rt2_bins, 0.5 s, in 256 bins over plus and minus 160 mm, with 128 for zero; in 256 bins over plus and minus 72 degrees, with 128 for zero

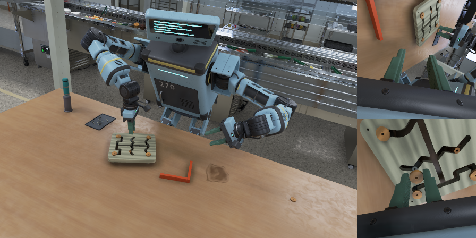R 457 -55 100, 0 8 -100, 95 32 2, 23. L 472 333 210, -1 -81 -58, 0 -58 81, 38. Base. Camera 1430 558 838, -81 -32 -50, -42 90 11

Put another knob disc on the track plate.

0 126 126 107 122 127 129 221 111 216 97 156 128 128 167 128 128 128
